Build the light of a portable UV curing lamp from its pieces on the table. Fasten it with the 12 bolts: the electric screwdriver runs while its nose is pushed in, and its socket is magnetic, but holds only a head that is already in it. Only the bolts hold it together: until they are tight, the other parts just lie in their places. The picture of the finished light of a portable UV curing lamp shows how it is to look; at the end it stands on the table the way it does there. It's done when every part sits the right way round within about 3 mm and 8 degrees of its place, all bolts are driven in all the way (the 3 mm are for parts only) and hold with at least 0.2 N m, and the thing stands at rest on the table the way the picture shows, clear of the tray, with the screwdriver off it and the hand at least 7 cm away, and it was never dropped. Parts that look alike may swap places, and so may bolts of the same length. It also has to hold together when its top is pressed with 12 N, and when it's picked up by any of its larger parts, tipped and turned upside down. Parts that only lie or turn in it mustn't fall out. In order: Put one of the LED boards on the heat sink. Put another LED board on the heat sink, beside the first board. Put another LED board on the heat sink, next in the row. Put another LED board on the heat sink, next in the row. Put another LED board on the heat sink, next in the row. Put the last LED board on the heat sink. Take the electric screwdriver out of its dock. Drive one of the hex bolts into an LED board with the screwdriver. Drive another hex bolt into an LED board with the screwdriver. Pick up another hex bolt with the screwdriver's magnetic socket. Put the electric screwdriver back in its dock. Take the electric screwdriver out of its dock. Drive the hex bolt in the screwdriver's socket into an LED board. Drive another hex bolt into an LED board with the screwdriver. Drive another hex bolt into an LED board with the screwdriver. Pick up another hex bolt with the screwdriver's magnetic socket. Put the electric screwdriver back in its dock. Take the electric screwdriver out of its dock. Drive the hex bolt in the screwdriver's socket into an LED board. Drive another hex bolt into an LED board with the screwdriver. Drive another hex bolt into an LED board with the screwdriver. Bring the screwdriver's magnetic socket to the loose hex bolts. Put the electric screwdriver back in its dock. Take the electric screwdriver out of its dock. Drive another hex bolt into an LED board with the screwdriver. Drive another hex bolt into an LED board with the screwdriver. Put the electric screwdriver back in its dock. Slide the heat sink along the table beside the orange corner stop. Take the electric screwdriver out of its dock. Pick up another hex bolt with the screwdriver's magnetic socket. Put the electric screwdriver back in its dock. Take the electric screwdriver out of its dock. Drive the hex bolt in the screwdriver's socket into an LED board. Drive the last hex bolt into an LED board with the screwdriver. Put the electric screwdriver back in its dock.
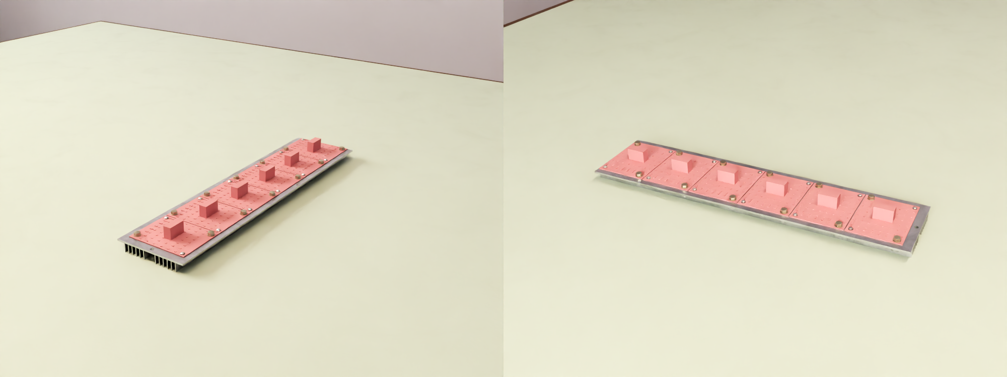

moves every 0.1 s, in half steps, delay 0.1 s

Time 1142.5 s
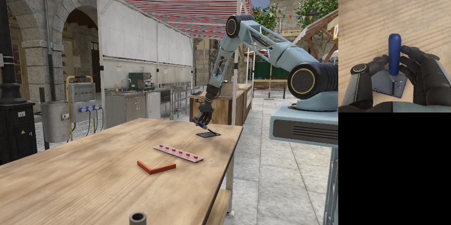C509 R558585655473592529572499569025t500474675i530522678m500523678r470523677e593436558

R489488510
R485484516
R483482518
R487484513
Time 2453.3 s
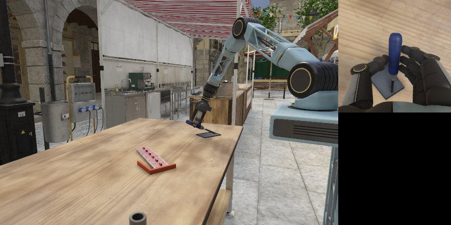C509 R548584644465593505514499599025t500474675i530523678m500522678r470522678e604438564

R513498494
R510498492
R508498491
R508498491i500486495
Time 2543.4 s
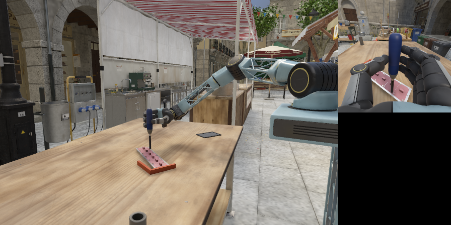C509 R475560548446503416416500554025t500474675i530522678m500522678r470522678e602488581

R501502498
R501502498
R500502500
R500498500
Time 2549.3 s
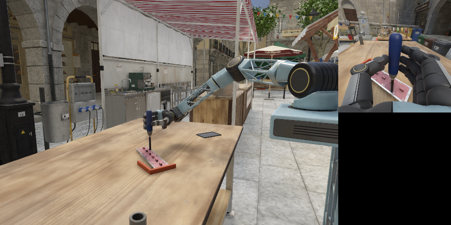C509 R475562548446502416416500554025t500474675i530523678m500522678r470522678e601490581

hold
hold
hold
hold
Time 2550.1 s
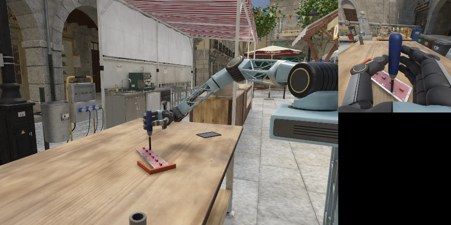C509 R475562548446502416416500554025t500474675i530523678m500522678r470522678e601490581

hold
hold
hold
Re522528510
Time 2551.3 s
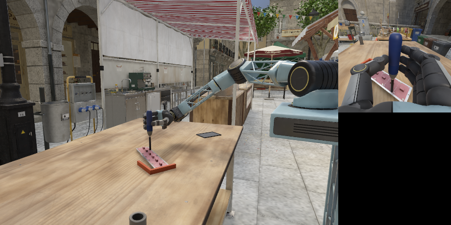C509 R475562548446502416416500554025t500474675i530523678m500522678r470522678e604493583

hold
hold
hold
hold
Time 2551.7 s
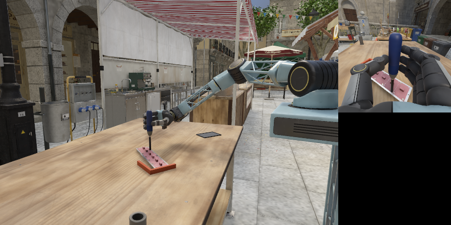C509 R475562548446502416416500554025t500474675i530523678m500522678r470522678e604493583

hold
hold
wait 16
R500504500
R500502500
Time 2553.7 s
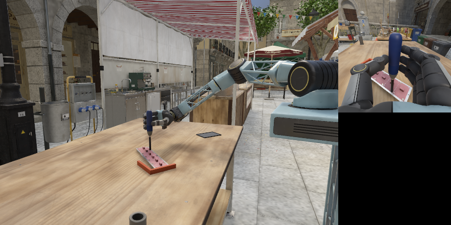C509 R475562548446502416416500554025t500474675i530523678m500522678r470522678e604493583

R496498495504500498500
R493496488509500494500
R485496476518500488500
R479498462527500484500
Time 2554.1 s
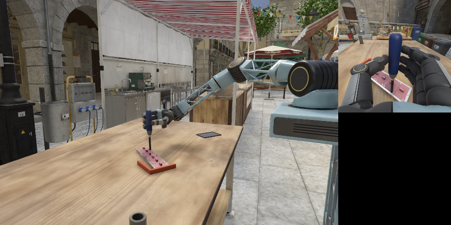C509 R474561547446505416416500554025t500474675i530523678m500522678r470522678e604490582

R475498455532500480500
R474500456533500479500
R478502464528500483500
R484504473520500487500
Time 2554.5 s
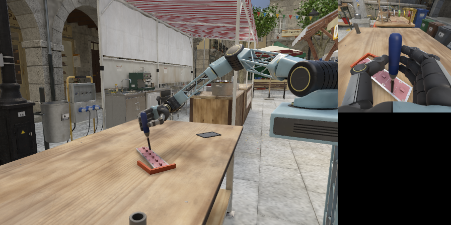C509 R470561539448530420416500554025t500474675i530522678m500522678r470522678e597472577

R490500486513500492500
R493492493
R492480497503500499500
R486470500503500499500
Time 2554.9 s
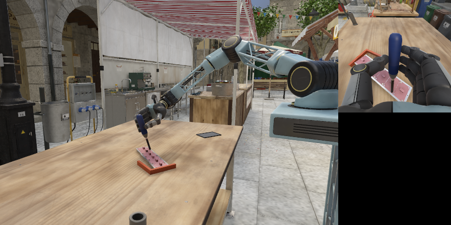C509 R467562535451542424416499554025t500474675i530522678m500522678r470522678e592463572

R482472498
R486482496
hold
R499494502
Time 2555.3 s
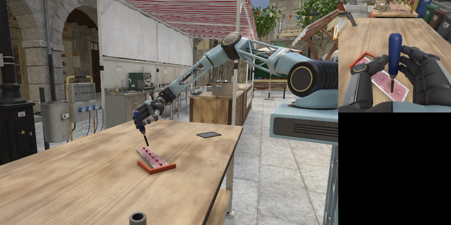C509 R464557534451543424416499554025t500474675i530522678m500522678r470522678e590460570

hold
hold
hold
hold
hold
hold
hold
hold
hold
hold
hold
hold
hold
hold
hold
hold
hold
hold
hold
hold
hold
hold
hold
hold
hold
hold
hold
hold
hold
hold
hold
hold
hold
hold
hold
Rm500485495
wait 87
Rm500485494
hold
hold
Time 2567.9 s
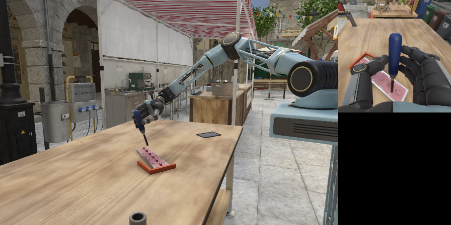C509 R464557535451543424416499554025t500474675i530522678m500522678r470522678e590460570

Ri500486495
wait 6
Rm500485495
hold
hold
hold
R501492498
R502476494
R502458487
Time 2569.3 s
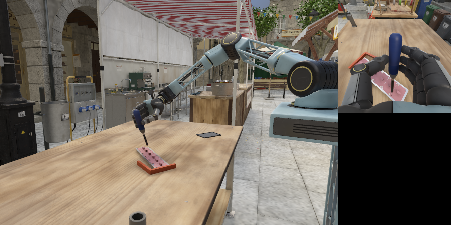C509 R464556534451543424416499554025t500474675i530522678m500522678r470522678e590459570

R503438471499498502500
R504422457497496501500
R510422442496496502500
R514432428495494504500
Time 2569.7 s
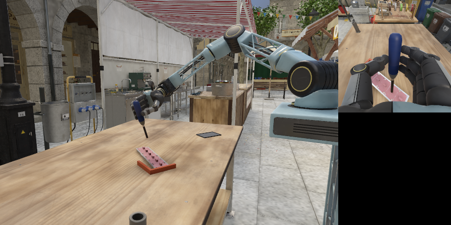C509 R464542527452541423415499553025t500474675i530522678m500522678r470522678e593451567

R514454416492492504500
R514474406489490505500
R514486399487490506500
R514492399487490506500
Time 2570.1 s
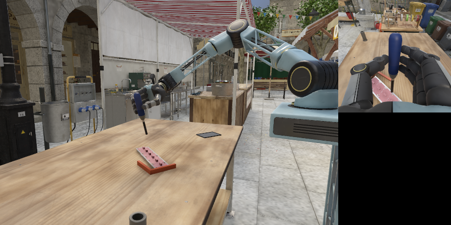C509 R467533508455535418412499548025t500474675i530522678m500522678r470522678e595445565

R515494400488488507500
R517498398488488507500
R515500400488488504500
R514500402488488504500
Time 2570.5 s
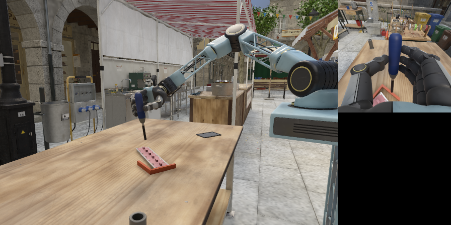C509 R471532486460526412409499541025t500474675i530522678m500522678r470522678e593450567

R512500402488490504500
R514500399487488506500
R512498398488486504500
R512496395491484503500
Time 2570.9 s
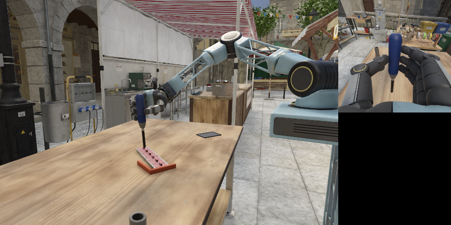C509 R474532464468516407405499533025t500474675i530522678m500522678r470522678e587458568

R513492393492480502500
R511490392493476503500
R508494393494472501500
R507500392496470499500e409510442
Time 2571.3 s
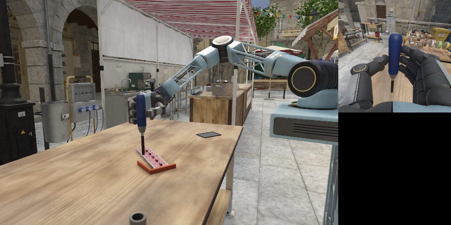C509 R476531441483511402401499517025t500474675i530522678m500522678r470522678e574465564

R503502390496468499500
R504500385496468499500
R501500388497470501500
R500498390497470501500
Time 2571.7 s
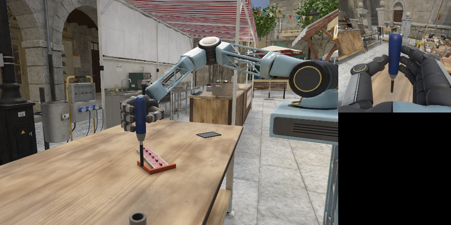C509 R478531417507507400400500493025t500474675i530522678m500522678r470522678e554468550

R499500389496470499500
R500500387496470499500
R500500390496470499500
R500498395496472499500
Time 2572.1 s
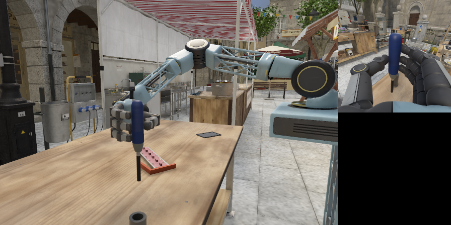C509 R478531393529505405404499471025t500474675i530522678m500522678r470522678e536474531

R502506406497478498500
R505512420498484499500
R505514441498488499500
R500512460
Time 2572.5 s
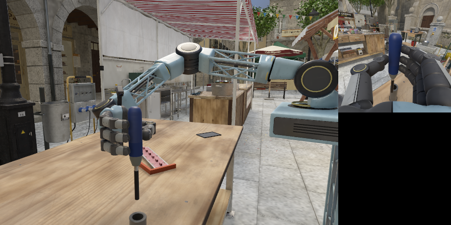C509 R479533374545502411411499455025t500474675i530522678m500522678r470522678e523480511

R500506478
R500500493500500500500
hold
R500500500
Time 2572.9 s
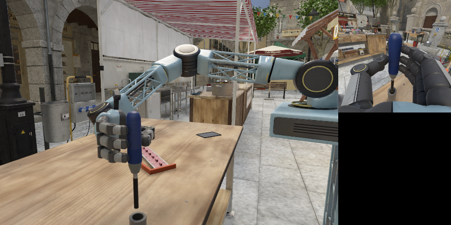C509 R479535370546502411411500453025t500474675i530522678m500522678r470522678e520483505

hold
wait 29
R499500497
R502502494
R505508489
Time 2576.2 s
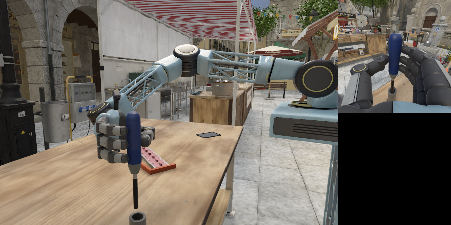C509 R479535369546502411411500454025t500474675i530522678m500522678r470522678e520483505

R508518488
R505534489
R503550492
R501564496
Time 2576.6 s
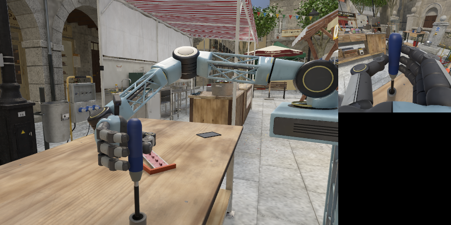C509 R480539367546502411411500454025t500474675i530522678m500522678r470522678e519486503

R500570500
R501566503
R502554501
R501542498
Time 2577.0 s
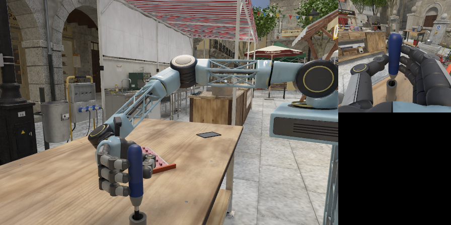C509 R480554366546502411411500454025t500474675i530522678m500522678r470522678e517496501

R501532498
R503524499
R502518501
R502518501
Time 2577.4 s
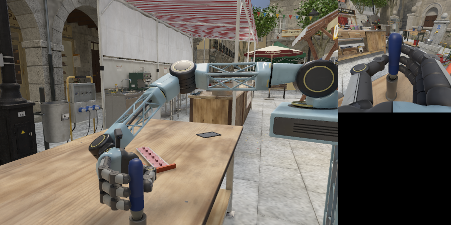C509 R480560366547501411411499453025t500474675i530522678m500522678r470522678e517501500

R500520500t500526489m500486495r500485495
hold
R500518500
R500518500503500499500
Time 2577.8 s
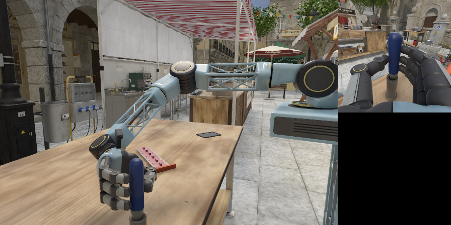C509 R480560366546501411411499453025t500474675i530522678m500522678r470522678e517502500

hold
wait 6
R500520500t500516494i500492497m500492497r500491497
Rt500503500i500499500m500498500r500498500
Rt500499500i500501500m500501500r500501500
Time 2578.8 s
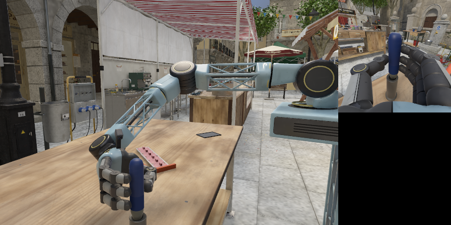C509 R480560367547501412412499453025t500474675i530522677m500522678r470522678e517502500

hold
Rt500500499i500501500m500501500
Ri500501500m500501500r500501500
Rt500497500i500504500m500504500r500504500
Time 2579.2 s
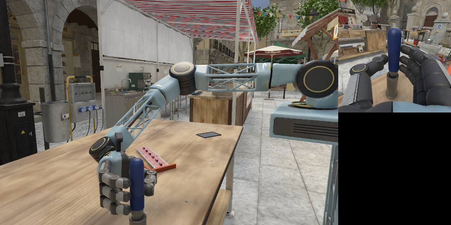C509 R480563366547501412412499453029t500471676i530523678m500524678r470524679e516503500

Rt500492500i500509500m500509500r500511499
Rt500490500i500509500m500509500r500510499
Rt500494500r500506499
Rt500499500r500502500
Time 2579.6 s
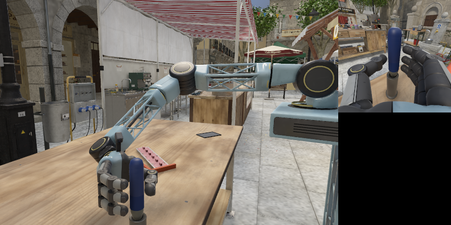C509 R480563366547502412412500453042t500465676i530530678m500531678r470532678e516502500

hold
hold
R497500505
R492500516t500497500i500504500m500503500r500503500
R485498533m500504500
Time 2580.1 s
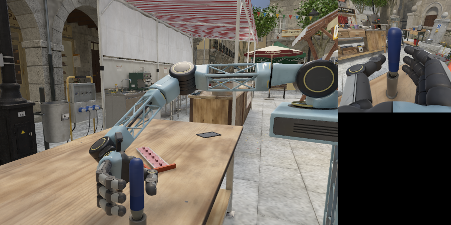C509 R480563367547502412412500453046t500464676i530533678m500533678r470534678e516502500

R478498548m500503500
R473502552t500495500i500505500m500505500r500504500
R476504544r500504500
R485502526
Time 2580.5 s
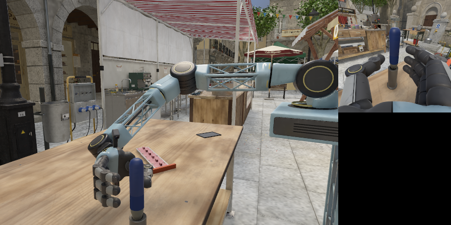C509 R475563376546502411411500454053t500461676i530537678m500537678r470537678e518502503

R494500513
hold
hold
hold
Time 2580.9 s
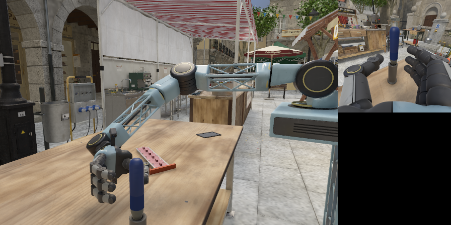C509 R473563379546502411411500454059t500458676i530540678m500540678r470540678e518503504

hold
hold
hold
hold
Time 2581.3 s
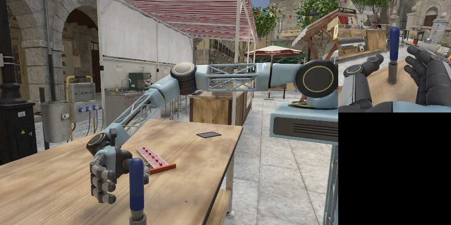C509 R473563379547502411411500453059t500458676i530540678m500540678r470540678e518503504

hold
hold
hold
hold
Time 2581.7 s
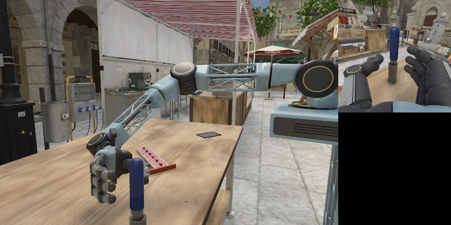C509 R473563379547502411411500453059t500458676i530540678m500540678r470540678e518503504

done
